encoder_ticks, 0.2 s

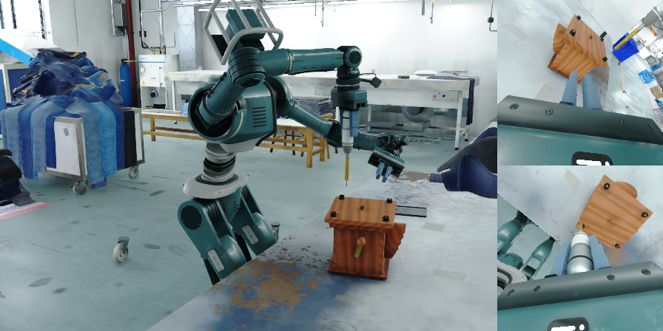R joints 128 40 -112 96 -61 88 1, 462 -184 361, 4 4 -100, 77 -64 0, 31. L joints 53 29 -58 78 -57 53 -47, 528 -9 190, 2 -96 -28, -90 -14 41, 11. Torso joints 388. Base. Camera 817 -1626 623, -41 88 -24, 91 42 -2
3508,2502,774,3140,1348,3053,2057,31,2648,2381,1386,2938,1400,2651,1511,11,388,0,0,2048

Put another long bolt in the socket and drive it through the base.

3514,2530,770,3165,1343,3060,2053,0,2723,2413,1306,2921,1400,2690,1737,11,387,0,0,2048
